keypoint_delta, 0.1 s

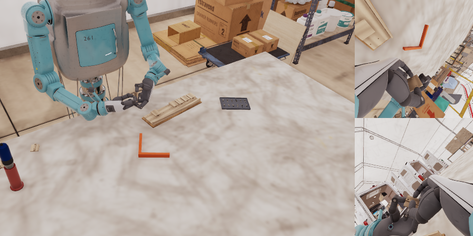R -130 888 1205, 79 -14 59, 55 -27 -79, 3, tips 18 34 105, 18 60 106, 6 43 71. L -134 889 1201, -55 -35 -76, 0 -91 41, 22, tips 17 -21 107, 17 -72 108, 7 -45 63. Base. Camera 1060, 4 64 77, 100 -6 0

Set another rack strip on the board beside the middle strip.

R487496492497505504503503497t499498501i499502501m500500502 L508503504499512494499485507t500496499i501506498m500500500
